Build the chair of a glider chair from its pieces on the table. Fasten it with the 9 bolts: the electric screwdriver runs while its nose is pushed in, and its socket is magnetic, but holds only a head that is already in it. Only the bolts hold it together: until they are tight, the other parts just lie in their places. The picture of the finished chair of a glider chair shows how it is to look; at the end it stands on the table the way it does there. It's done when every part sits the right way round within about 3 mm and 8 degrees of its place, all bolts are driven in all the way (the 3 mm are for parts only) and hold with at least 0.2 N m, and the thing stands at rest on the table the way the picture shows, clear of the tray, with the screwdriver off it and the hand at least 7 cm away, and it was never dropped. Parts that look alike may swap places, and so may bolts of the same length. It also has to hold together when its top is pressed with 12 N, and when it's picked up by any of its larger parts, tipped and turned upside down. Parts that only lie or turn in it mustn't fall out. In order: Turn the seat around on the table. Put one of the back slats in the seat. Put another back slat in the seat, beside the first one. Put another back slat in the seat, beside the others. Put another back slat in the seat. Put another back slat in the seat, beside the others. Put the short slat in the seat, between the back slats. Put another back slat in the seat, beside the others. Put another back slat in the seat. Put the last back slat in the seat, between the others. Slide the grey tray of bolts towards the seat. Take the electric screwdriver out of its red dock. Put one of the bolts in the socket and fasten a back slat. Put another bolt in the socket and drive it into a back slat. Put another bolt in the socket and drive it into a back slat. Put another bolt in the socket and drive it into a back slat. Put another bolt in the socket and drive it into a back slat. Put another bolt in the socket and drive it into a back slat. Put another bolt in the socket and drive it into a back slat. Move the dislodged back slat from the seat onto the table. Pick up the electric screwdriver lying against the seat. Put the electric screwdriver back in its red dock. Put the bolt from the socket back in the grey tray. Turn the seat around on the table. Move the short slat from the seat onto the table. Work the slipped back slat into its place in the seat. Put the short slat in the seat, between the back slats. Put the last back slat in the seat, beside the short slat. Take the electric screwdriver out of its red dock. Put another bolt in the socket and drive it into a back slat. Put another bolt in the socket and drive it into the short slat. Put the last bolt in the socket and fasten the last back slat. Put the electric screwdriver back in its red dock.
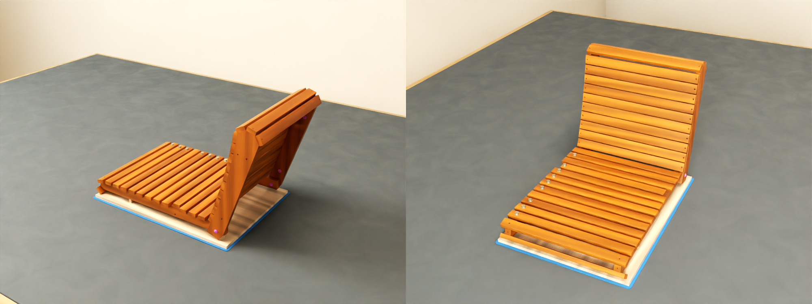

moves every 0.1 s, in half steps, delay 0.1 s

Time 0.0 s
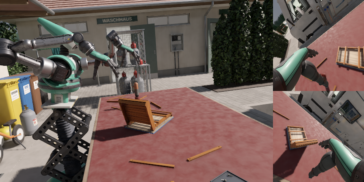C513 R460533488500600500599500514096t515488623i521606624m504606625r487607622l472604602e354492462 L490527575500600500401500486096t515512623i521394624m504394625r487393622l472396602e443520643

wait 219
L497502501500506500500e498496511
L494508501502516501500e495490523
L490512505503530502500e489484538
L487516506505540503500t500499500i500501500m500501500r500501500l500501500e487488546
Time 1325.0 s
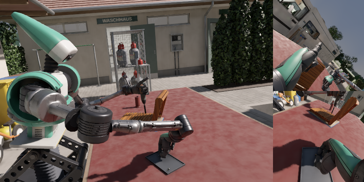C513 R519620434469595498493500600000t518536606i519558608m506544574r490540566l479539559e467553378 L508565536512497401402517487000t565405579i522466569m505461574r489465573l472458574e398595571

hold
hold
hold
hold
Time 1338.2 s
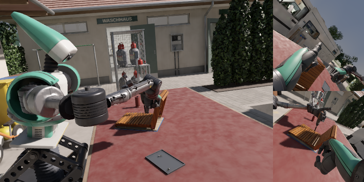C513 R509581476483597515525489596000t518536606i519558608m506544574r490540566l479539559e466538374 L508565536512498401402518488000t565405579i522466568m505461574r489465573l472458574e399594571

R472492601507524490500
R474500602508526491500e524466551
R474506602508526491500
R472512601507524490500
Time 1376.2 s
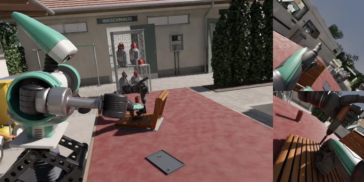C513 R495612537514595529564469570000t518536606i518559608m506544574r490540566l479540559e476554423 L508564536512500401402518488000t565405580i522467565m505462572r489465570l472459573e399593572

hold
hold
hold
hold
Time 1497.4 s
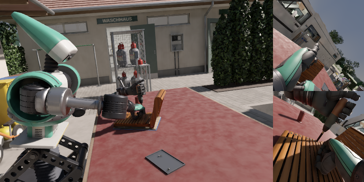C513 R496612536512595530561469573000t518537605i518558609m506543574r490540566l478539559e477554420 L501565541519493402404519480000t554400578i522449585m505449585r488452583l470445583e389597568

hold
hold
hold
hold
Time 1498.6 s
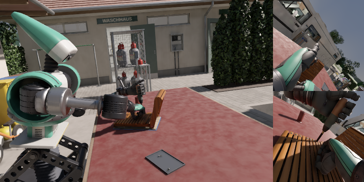C513 R496612536512595530561469573000t517537606i518558609m506543574r490540566l478539559e477554420 L501565541519493402404518480000t554400578i522449583m505449583r488452582l470445582e388597568

hold
hold
hold
hold
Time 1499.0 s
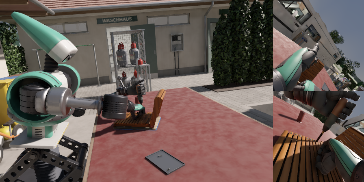C513 R496612536512595530561469573000t517537606i519558609m507543574r490540566l478539559e477554420 L501565541519493402404518480000t554400578i522449586m505449586r488452584l470444584e388597568

Rt501498501
hold
hold
hold
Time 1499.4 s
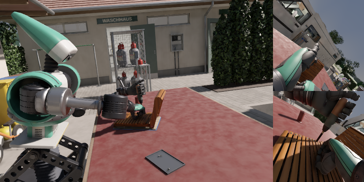C513 R496612536512595530561469573000t518536606i519558608m506543574r490540566l478539559e477554420 L501565541519493402404519480000t554400578i522449586m505449585r488452584l470444584e389597568

Rt500499501
hold
Lm500501491r500501492
hold
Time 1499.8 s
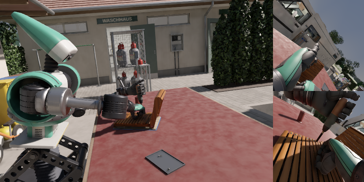C513 R496612536512595530561469573000t518537605i518558609m506543574r490540566l478539559e477554420 L501565541519493402404519480000t554400578i522449584m505449584r488452583l470445583e389597568

hold
hold
hold
hold
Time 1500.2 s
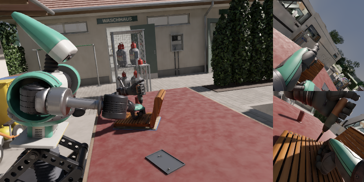C513 R496612536512595530561469573000t518537605i518558609m506543574r490540566l478539559e477554420 L501565541519493402404518480000t554400578i522449585m505450585r488453583l470445583e389597568

hold
hold
hold
Rt500498502
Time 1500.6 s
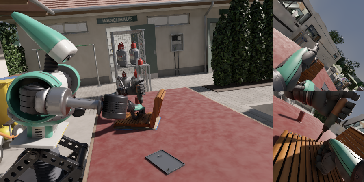C513 R496612536512595530561469573000t518537605i518558608m506543574r490540566l478539559e477554420 L501565541519493402404518480000t554400578i522449585m505450584r488453583l470445583e388597568

hold
hold
hold
hold
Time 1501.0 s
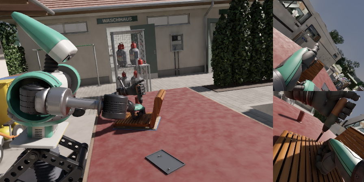C513 R496612536512595530561469573000t518537606i518558608m506543574r490540566l478539559e477554420 L501565541519493402404518480000t554400578i522449584m505450583r488453582l470445582e388597568

Rt499498501
hold
hold
hold
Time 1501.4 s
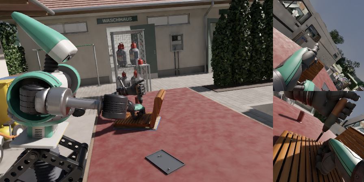C513 R496612536512595530561469573000t517537605i518558609m506543574r490540566l478539559e477554420 L501565541519493402404518480000t554400578i522449585m505450585r488453583l470445583e388597568

hold
Rt500499501
hold
hold
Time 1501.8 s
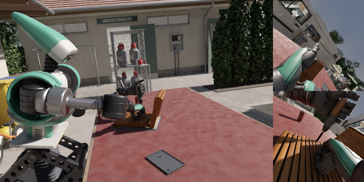C513 R496612536512595530561469573000t517536605i518558608m506543574r490540566l478539559e477554420 L501565541519493402404518480000t554400578i522449585m505450584r488453583l470445583e389597568

hold
hold
hold
hold
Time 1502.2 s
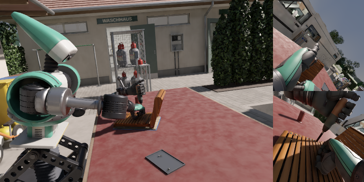C513 R496612536512595530561469573000t517537605i518558609m506543574r490540566l478539559e477554420 L501565541519493402404518480000t554400578i522449586m505450585r488453584l470444583e388597568

R500510500
R500512500t500498502
R500516500 L494500501497498505500
R500518500 L492500502498498503500
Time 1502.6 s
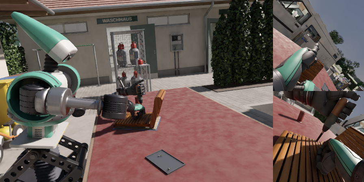C513 R496612536512595530561469573000t517537605i518558609m506543574r490540566l478539559e477554420 L500565541519493402404519480000t554400578i522449586m505450585r488453584l470445583e388597568

L490500501496498502500
L489500502496498502500
R501518498 L489502502496498502500
L489502502496498502500
